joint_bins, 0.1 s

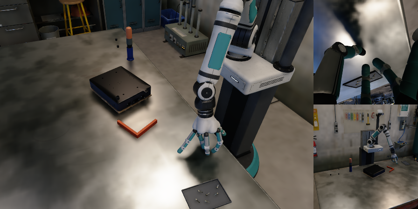R joints -33 30 125 57 22 -110, 413 322 30, 1 37 -93, 0 93 37, 31, tips 0 -25 148, 112 -36 129, 13 18 147, -13 18 147, -109 -35 132. Torso joints 623. Base. Camera 869 767 773, -34 -68 -65, -91 42 2

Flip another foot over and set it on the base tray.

128 127 129 128 128 128 47 128 129 127 128 128 128 128 128 128 128 128 128 128 128 128 128 128 128 128
